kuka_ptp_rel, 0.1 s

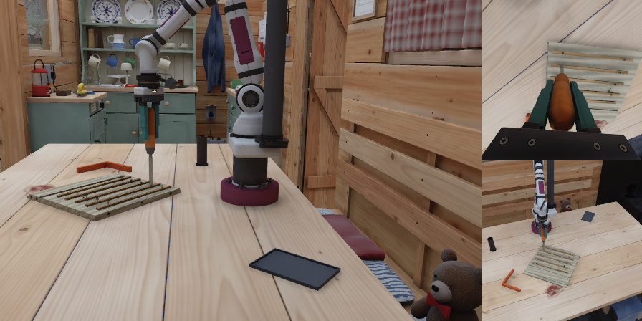R joints 13 7 125 -15 56 13, 286 -66 934, -1 0 -100, 66 75 0, 30. Camera 188 1221 1149, -13 -97 -22, -99 12 2

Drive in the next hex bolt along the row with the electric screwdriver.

GRIP(0.0)
